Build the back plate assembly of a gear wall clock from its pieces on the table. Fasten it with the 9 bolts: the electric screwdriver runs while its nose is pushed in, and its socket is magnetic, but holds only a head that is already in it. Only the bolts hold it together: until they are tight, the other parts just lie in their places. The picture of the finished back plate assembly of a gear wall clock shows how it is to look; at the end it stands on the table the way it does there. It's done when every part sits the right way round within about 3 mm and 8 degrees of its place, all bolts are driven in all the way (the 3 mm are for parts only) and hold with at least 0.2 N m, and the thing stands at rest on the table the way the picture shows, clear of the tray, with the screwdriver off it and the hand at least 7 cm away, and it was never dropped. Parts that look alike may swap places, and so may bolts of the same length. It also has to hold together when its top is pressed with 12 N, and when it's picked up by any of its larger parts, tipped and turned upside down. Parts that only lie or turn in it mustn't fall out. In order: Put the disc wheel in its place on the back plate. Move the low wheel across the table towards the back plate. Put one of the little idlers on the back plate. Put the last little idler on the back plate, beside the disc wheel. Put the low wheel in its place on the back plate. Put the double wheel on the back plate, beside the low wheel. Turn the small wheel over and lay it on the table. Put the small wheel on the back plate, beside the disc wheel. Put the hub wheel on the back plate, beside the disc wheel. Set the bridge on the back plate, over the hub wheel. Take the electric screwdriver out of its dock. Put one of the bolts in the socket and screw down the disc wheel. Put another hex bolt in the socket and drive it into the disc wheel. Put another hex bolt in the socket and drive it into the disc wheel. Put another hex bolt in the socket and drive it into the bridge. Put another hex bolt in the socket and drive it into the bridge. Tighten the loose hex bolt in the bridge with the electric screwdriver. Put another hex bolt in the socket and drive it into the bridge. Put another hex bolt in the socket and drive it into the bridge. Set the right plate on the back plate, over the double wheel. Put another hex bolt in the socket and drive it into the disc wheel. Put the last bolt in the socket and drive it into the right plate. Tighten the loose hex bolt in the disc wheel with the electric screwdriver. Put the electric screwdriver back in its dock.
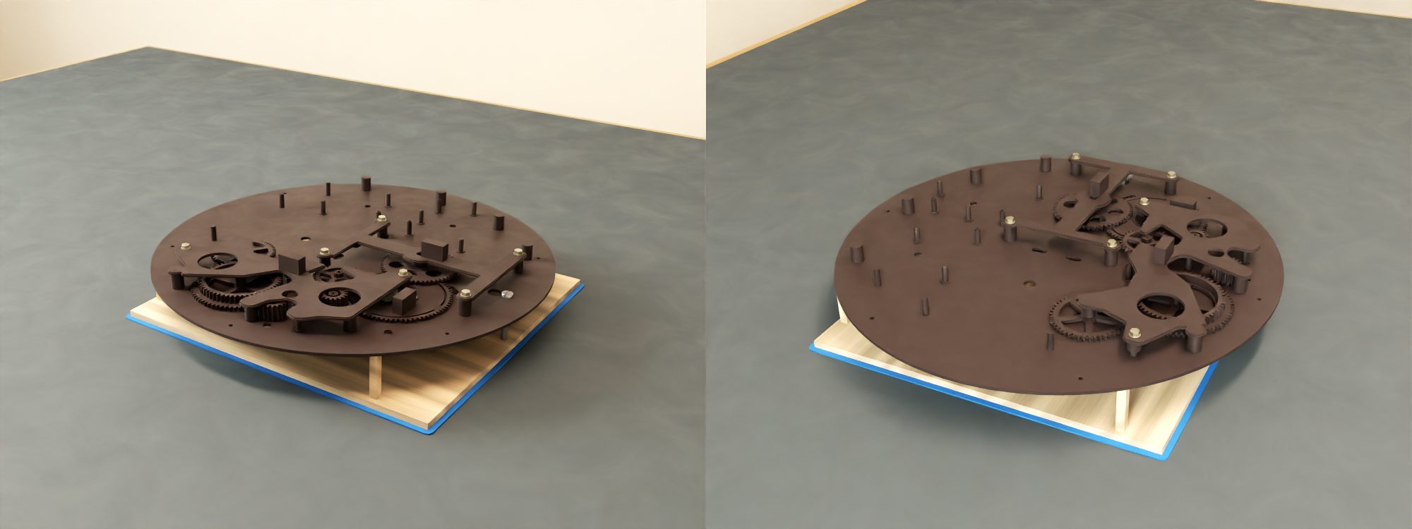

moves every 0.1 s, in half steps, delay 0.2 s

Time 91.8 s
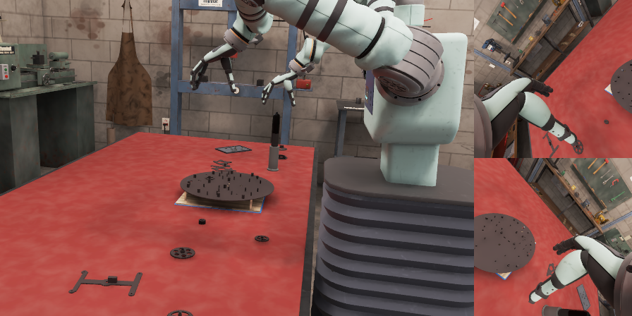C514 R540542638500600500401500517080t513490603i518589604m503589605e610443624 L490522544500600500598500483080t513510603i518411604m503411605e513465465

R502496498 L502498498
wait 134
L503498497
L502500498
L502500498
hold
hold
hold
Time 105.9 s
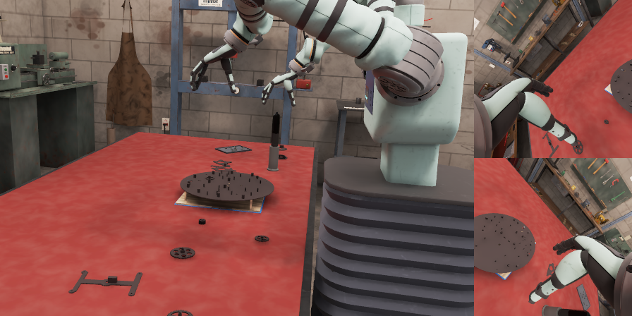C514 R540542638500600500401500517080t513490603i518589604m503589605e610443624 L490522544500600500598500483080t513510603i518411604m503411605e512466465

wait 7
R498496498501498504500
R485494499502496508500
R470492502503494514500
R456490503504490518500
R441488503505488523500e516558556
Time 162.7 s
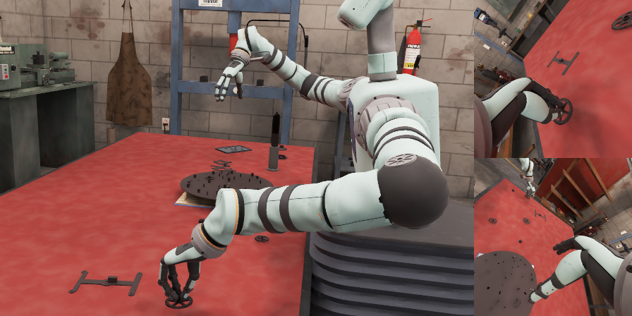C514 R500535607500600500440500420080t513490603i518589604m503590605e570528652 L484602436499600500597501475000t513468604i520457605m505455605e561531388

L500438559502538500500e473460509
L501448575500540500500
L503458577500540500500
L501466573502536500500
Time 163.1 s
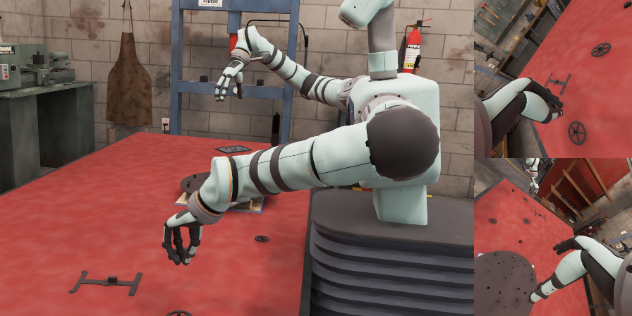C514 R500535607500600500440500420080t513490603i518589604m503590605e570527652 L483589449499600500586501450000t513468604i520457605m505455605e556522390

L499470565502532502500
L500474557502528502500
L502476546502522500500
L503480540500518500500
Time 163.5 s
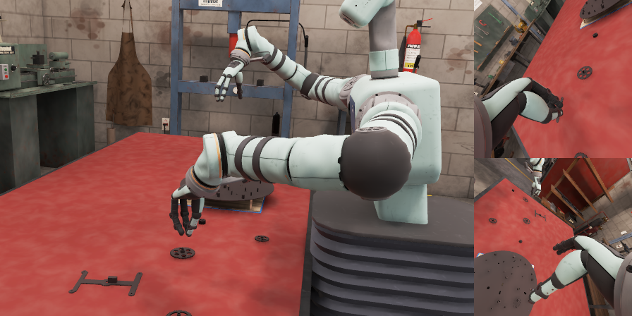C514 R500535607500600501440500420080t513490603i518589604m503590605e570527652 L483583463498600500571501430000t513468604i520457605m505455605e548530392

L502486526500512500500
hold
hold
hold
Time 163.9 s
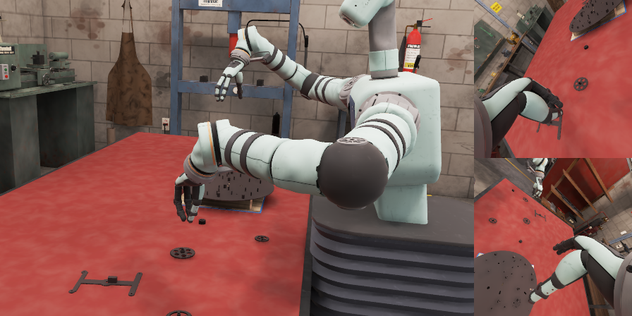C514 R500535607500600500440500420080t513490603i518589604m503590605e570527652 L483580469499600501565501424000t513468604i520457605m505455605e544532394

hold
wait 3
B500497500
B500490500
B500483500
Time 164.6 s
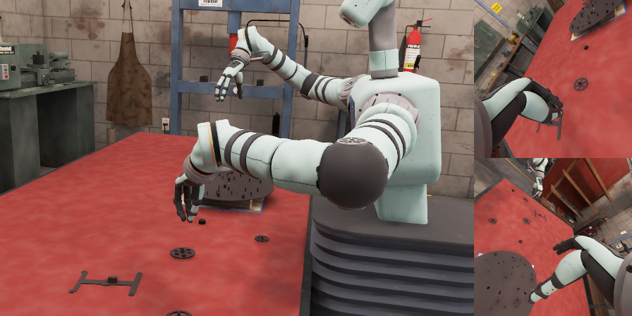C514 R500535607500600501440500420080t513490603i518589604m503590605e570527652 L483581469499600501565501424000t513468604i520457605m505455605e544532394

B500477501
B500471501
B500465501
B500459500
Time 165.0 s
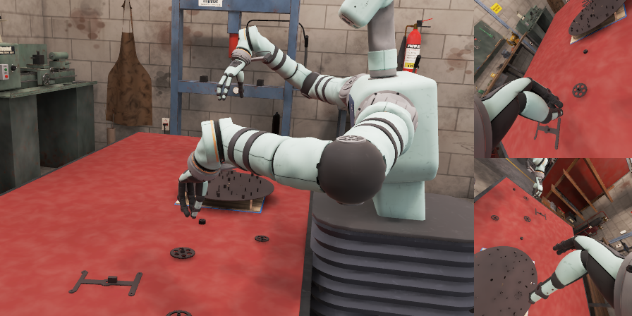C514 R501535617500600501440500420080t513490603i518589604m503590605e572527662 L485581479499600501565501424000t513468604i520457605m505455605e546533404

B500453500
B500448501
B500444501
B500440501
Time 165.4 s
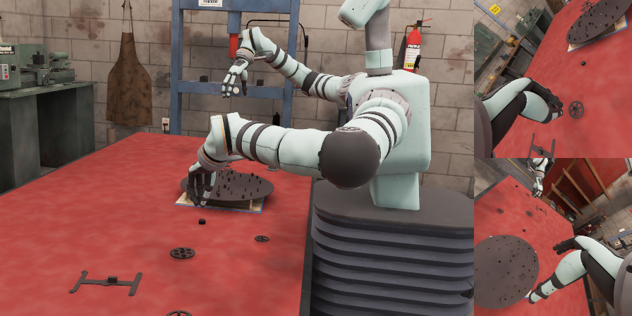C514 R505535637500600501440500420080t513490603i518589604m503590605e575527682 L488581498499600501565501424000t513468604i520457605m505455605e550532424

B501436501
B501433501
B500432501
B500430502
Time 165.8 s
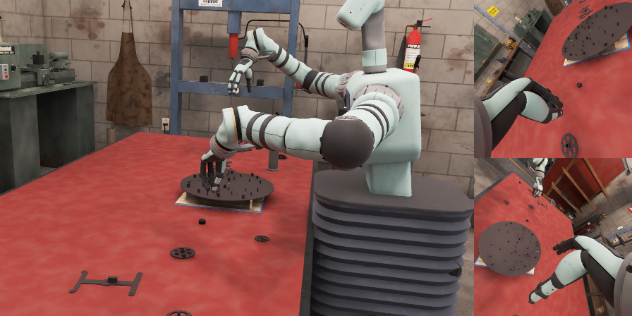C514 R509535664500600501440500420080t513490603i518589604m503590605e579527709 L493581526499600501565501424000t513468604i520457605m505455605e555532451

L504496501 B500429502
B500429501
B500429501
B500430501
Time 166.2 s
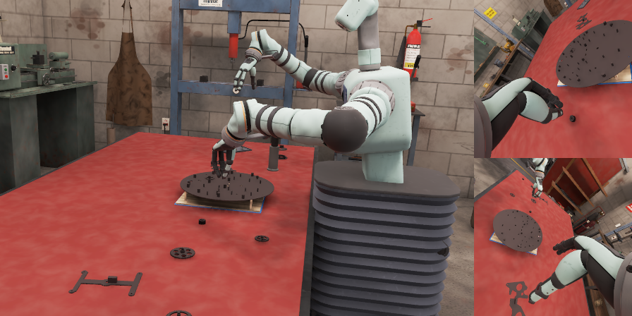C514 R514535695500600500441500419080t513490603i518589604m503590605e584527740 L499580557499600501566501425000t513468604i520457605m505455605e561532482

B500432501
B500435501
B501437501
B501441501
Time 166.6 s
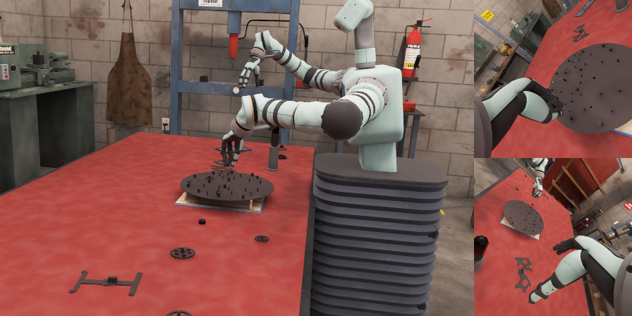C514 R518535725500600500441500419080t513490603i518589604m503590605e588527770 L504580586499600500566501425000t513468604i520457605m505455605e566533512

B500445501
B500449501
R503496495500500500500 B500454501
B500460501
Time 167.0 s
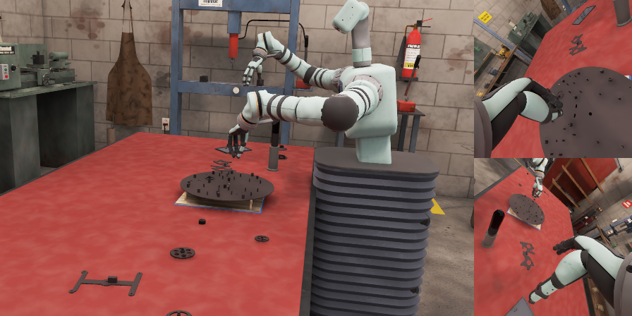C514 R522535749500600500441500419080t513490603i518589604m503590605e591527794 L508580611499600500566501425000t513468604i520457605m505455605e570533536

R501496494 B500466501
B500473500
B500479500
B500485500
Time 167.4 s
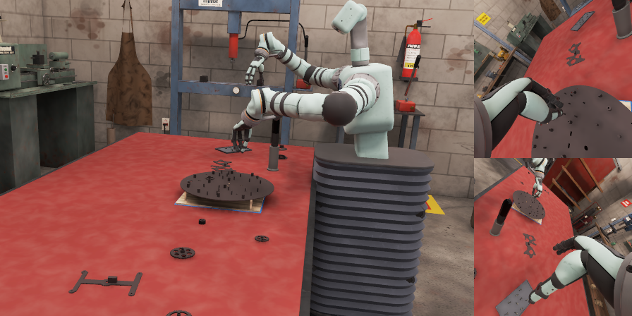C514 R524536765500600500441500419080t513490603i518589604m503590605e593527810 L510580626499600500566501425000t513468604i520457605m505455605e573532552

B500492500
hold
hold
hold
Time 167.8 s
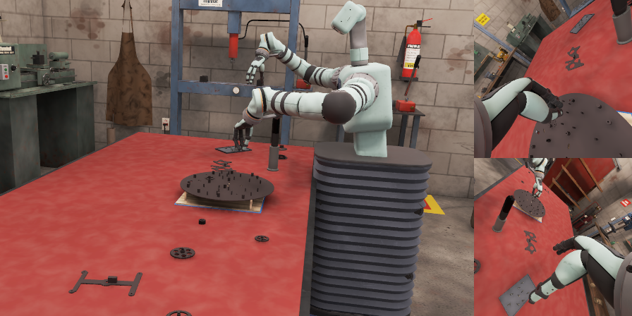C514 R525536769500600500441500419080t513490603i518589604m503590605e594527814 L511580630499600500566501425000t513468604i520457605m505455605e574532556

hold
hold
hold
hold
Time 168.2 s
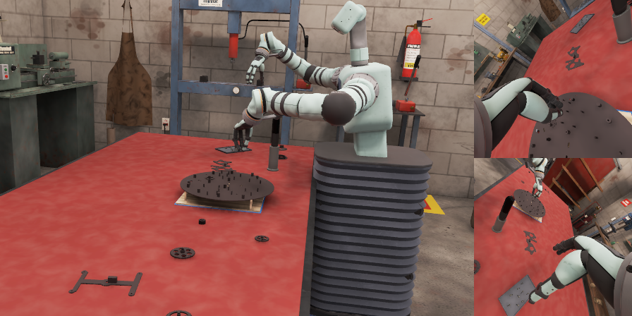C514 R525535768500600500441500419080t513490603i518589604m503590605e594527814 L511581630499600501566501425000t513468604i520457605m505455605e574533556

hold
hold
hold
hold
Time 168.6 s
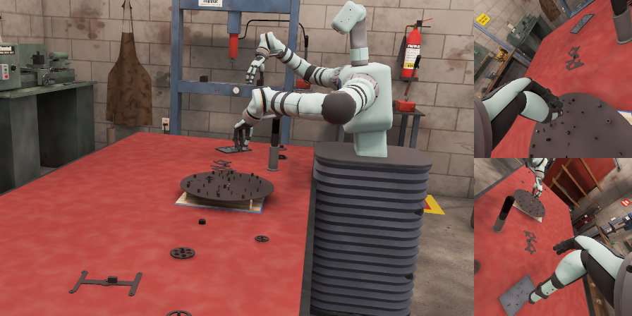C514 R525535768500600500441500419080t513490603i518589604m503590605e594527814 L511581629499600501566501425000t513468604i520457605m505455605e574533556

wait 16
Lt500502500i500497500m500497500
Lt500505500i500492500m500494500
Lt500507501i500490501m500492501
Li500492500
hold
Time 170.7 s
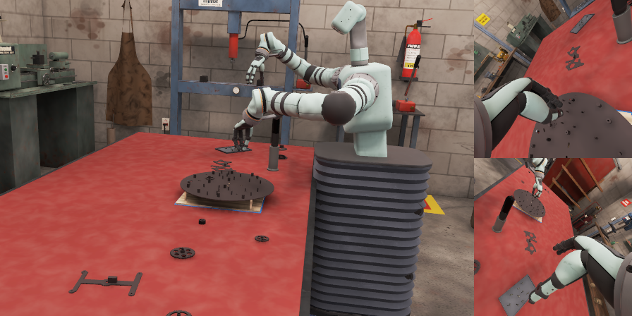C514 R525535768500600500441500419080t513490603i518589604m503590605e594527814 L511581630499600501566501425006t513470604i520453605m505451605e574533556

Lt500501500m500499500
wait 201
Ri501500500
Rm501500500
Ri502500500m502500500
hold
hold
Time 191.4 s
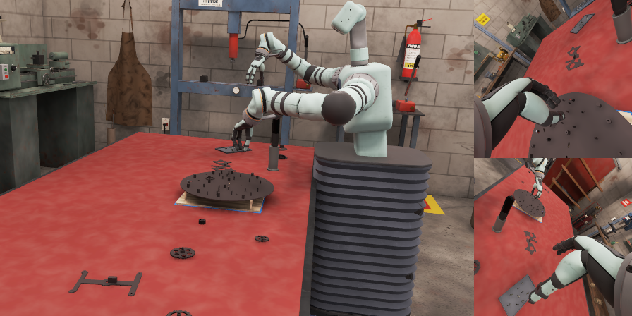C514 R525535768500600500441500419080t513490603i520589604m505590605e594527814 L511581630499600501566501425015t513474605i520447605m505447605e574533556

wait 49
Rt500501500i500497501m500499500
R509508505500502500500t500506501i500491501m500493500
R516524512500504500500t500511501i500486501m500488500
R523538519500510500500t500515501i500488500m500488500
R532548525500516500500t500513500i500490500m500488500
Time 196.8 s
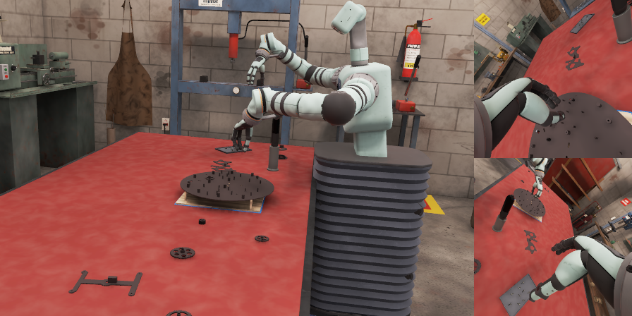C514 R526538769500600500440500420073t513495604i520580606m505583605e597529815 L511581629499600501566501425015t513474605i520447605m505447605e574533556

R539560530500520500500t500512500i500489500m500488500
R542570534500524500500t500512500i500489500m500488500e576530510
R544574536500526500500t500512500i500489500m500488500
R548578537500528500500t500506499i500498499m500498499e579544500
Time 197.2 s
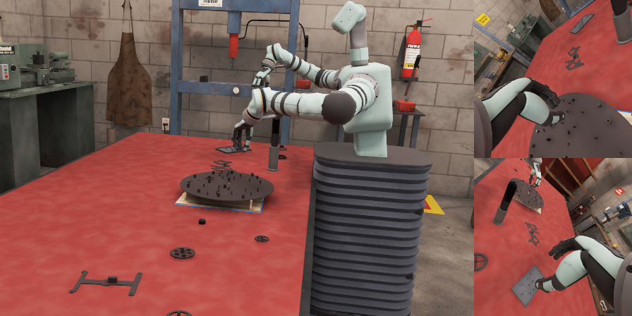C514 R534552776499600500429500430043t513511605i520566606m505568605e612533818 L511580630499600501566501425015t513474605i520447605m505447605e574532556

R550580537502528498500t501518496i499492498m500492498
R550580535502526498500t503529490i499485496m500486495
R550578537500526498500t503532487i498483495m499483494e574562479
R551576541500528500500t499489503i501504502m500502502
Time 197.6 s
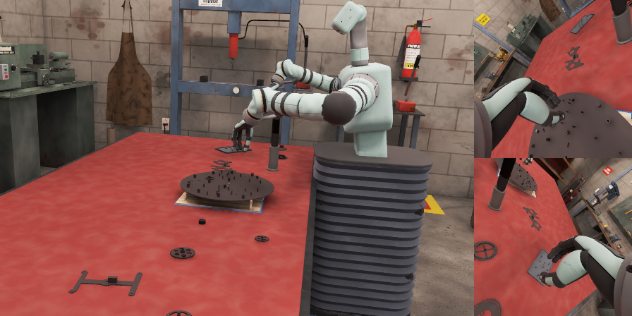C514 R544570784499600500416499446013t514530601i519555604m505557603e631544817 L511581630499600501566501425015t513474605i520447605m505447605e573533556

R547574541502528500500
R544574538502526498500
R542570534502524498500e553550462
R537564529502522500500i500501500
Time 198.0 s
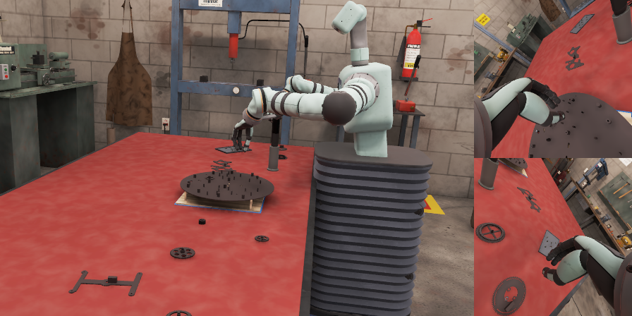C514 R554587793499600500406499465022t513523604i520558605m505558605e647557809 L511580630499600501566501425015t513474605i520447605m505447605e573533556

R530558524500520500500
R523552521500518500500
R519548515502514500500
R514542510502510500500
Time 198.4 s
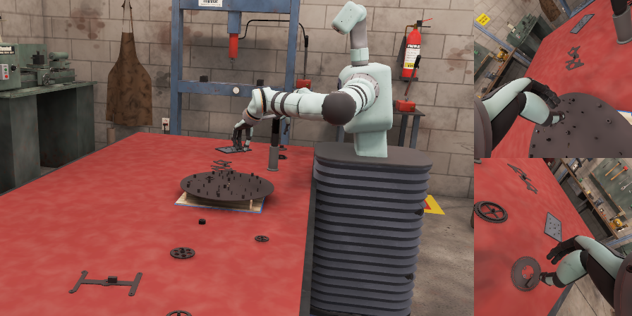C514 R561601799499600500402499480026t513520604i520559606m505559605e655566801 L511580630499600501566501425015t513474605i520447605m505447605e573533556

R509532507e505524479
R507522503500502500500
R504512499
R502504500
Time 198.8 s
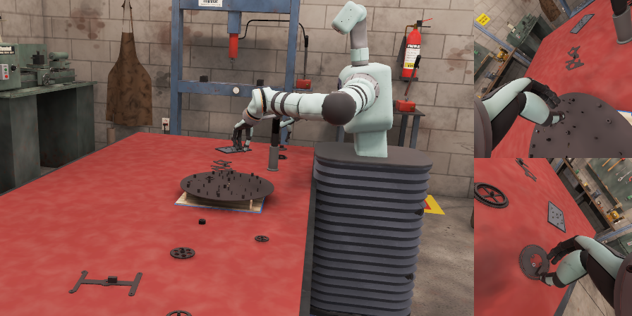C514 R563609801499600500401500485027t513520604i520559606m505559605e657571796 L511581630499600501566501425015t513474605i520447605m505447605e573533556

hold
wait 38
R502498500
R500506500
R500516502
